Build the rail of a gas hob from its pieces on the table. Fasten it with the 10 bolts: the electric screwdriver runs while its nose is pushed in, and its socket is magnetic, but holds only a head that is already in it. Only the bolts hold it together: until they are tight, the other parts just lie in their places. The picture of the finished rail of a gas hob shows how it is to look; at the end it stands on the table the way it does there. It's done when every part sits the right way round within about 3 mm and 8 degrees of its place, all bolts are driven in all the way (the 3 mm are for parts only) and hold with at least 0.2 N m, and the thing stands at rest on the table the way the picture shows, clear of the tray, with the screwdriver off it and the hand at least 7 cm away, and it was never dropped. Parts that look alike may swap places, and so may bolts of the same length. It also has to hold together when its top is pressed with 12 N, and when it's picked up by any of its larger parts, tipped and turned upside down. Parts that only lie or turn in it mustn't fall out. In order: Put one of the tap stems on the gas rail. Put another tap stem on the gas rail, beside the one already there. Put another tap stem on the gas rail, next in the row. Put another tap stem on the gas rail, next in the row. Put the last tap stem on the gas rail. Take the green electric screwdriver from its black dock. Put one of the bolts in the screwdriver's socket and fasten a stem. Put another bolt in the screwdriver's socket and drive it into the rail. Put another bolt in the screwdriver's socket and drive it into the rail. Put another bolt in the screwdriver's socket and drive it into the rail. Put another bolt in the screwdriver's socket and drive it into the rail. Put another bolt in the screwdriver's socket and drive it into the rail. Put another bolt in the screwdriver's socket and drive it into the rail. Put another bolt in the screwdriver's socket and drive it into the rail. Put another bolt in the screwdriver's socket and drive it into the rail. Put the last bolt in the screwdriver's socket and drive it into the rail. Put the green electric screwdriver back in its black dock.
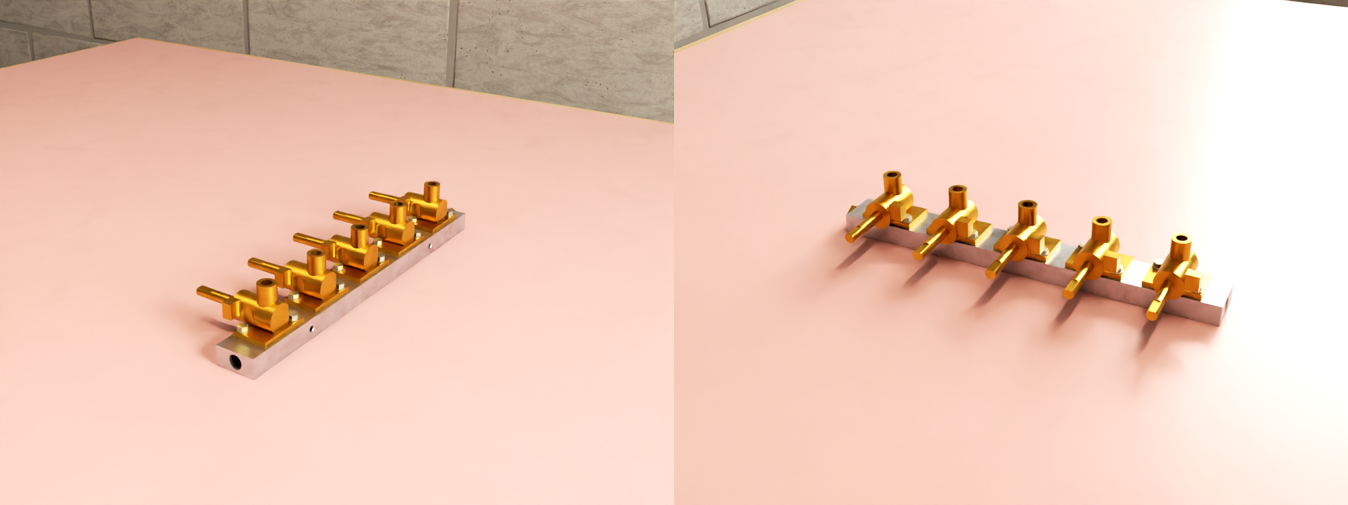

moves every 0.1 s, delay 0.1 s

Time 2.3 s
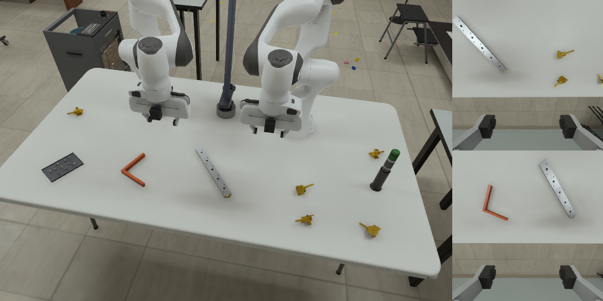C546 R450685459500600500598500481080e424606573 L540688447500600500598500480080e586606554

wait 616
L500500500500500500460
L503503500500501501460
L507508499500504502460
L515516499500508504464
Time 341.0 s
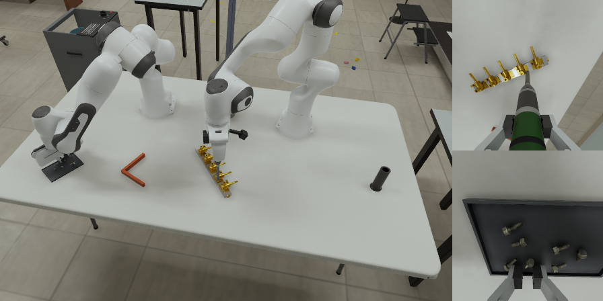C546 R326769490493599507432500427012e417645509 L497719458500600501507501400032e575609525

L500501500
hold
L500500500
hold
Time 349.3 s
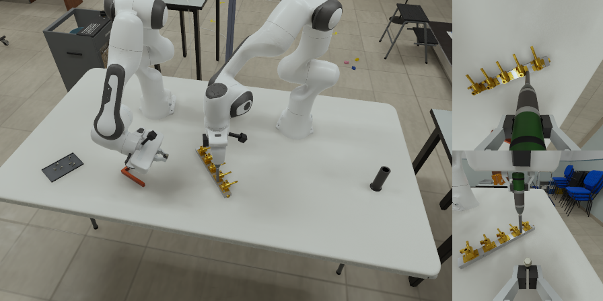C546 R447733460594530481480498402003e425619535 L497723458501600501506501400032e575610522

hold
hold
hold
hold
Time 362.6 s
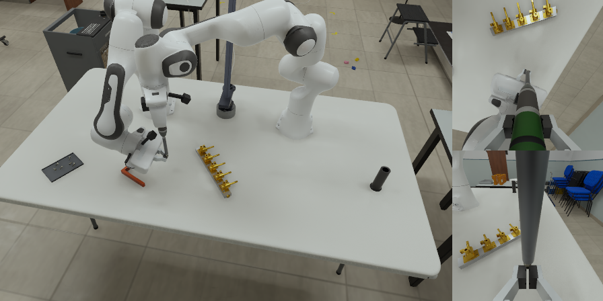C546 R447732460594530481480498402003e425619535 L448684461500600500519500402032e558622509

L500501501
L500501500
L500502500
L500502500
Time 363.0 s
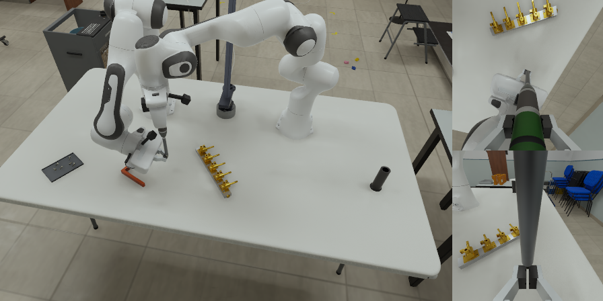C546 R447732460593530481480498402003e425619535 L448685461500600500519500402032e558622509

L500502500
hold
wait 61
R500500500500500500515
R500500500500500500509
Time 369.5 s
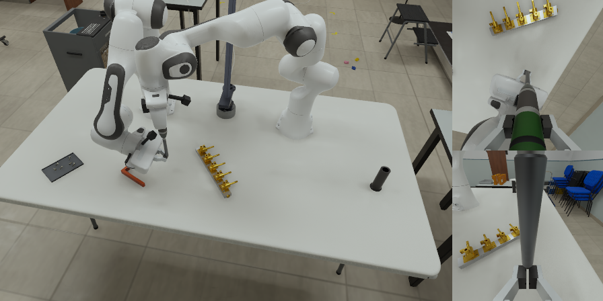C546 R447732460594530481480498402003e425619535 L448686461500600500519500402032e558622509

hold
hold
hold
hold
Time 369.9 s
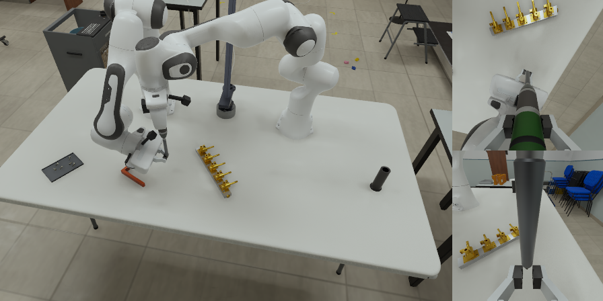C546 R447732460594530481480498402012e425619535 L448686461500600500519500402032e558622509

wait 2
R499500500
R495500501e502501498
R488501503
R476502506498499502500
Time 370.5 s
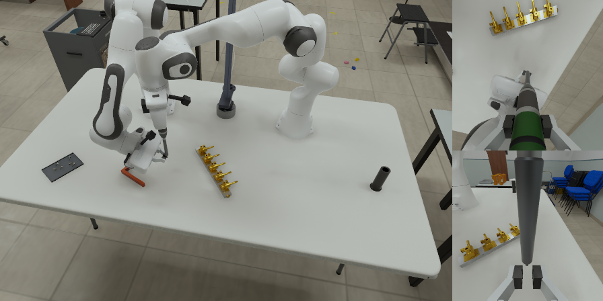C546 R445733461594530481480498402012e425620534 L448686461500600500519500402032e557622509

R463503508496498505500 L501499500
R454505510491495510500 L505501501
R449507512487493515500 L512503501
R447509513484491519500 L523506503
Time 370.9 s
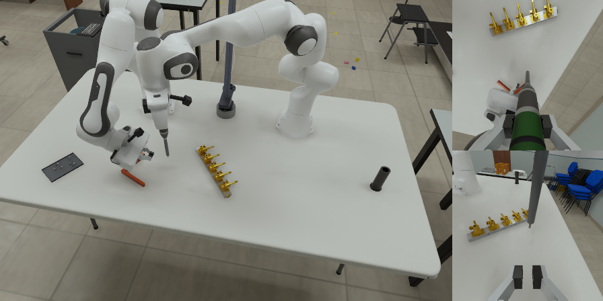C546 R430734464591538482486487402012e421619535 L450687461500600500519500402032e558622509

R447511514483489522500e494495507 L533508504
R448512514483486523500 L541511505
R448512513484485523500 L547514506
R446511513485484522500 L549514506
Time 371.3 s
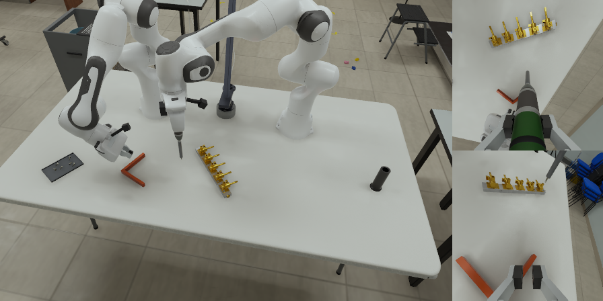C546 R405739471577562485515459410012e417617538 L467692464500600500519500402032e569612520

R446511513486482522500 L550514506
R446512513487481523500 L549515506
R447512513488480523500e500502497 L548518506
R446512514490479522500 L543523505
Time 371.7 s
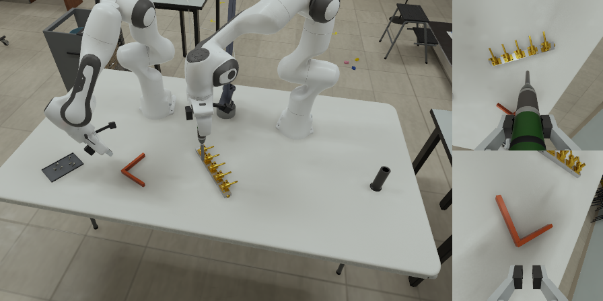C546 R385743476560579488547453426012e415617538 L485698466500600500519500402032e575608532

R447512514491478522500 L536529504
R447512514492478521500 L522532503
R447512513494477521500e501510486 L510531501
R447512513496476521500 L502524501
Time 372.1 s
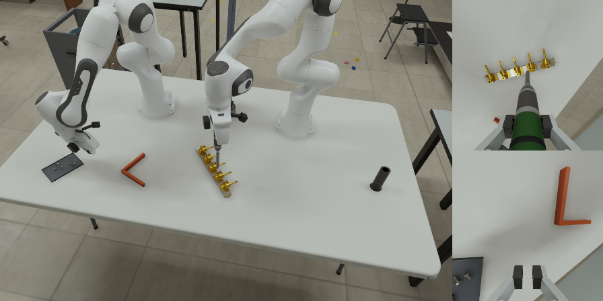C546 R360749483534594494584467457012e414620533 L498713467500600500519500402032e578607537

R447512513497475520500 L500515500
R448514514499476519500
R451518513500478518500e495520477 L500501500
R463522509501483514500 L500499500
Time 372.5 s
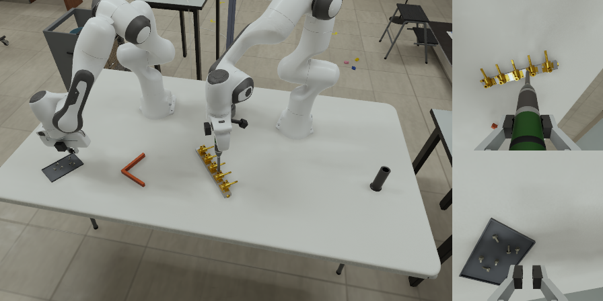C546 R341754489512599499598488487012e413624528 L498717467500600500519500402032e577607534

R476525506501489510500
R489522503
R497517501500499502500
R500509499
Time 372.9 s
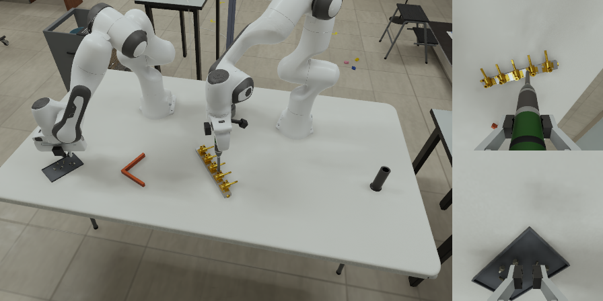C546 R332763491501600500600499501012e409632519 L498717467500600500519500402032e577607534

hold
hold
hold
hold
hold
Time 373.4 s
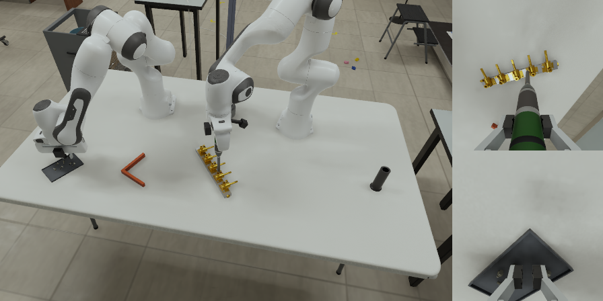C546 R332765491500600500600500501012e409634518 L498717467500600500519500402032e577607534

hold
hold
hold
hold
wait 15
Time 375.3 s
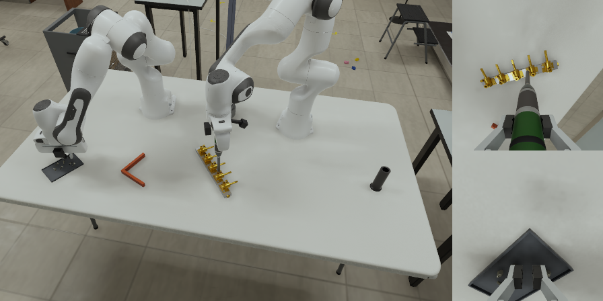C546 R332765491500600500600500501012e409634518 L498717467500600500519500402032e577607534

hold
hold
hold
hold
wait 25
